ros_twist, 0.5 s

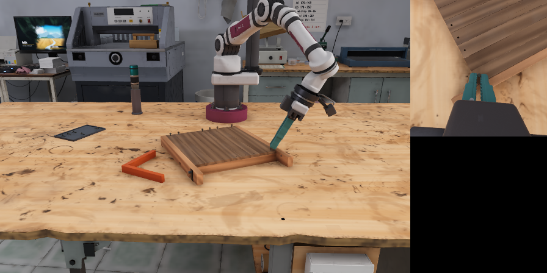R 450 125 54, -8 -44 -89, -99 13 2, 6. Camera 1349 -32 384, -94 -4 -33, -4 100 -1

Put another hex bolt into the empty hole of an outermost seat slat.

twist: {linear: {x: 0.000, y: 0.000, z: -0.001}, angular: {x: 0.00, y: 0.00, z: 0.00}}
gripper: {position: 0.005}
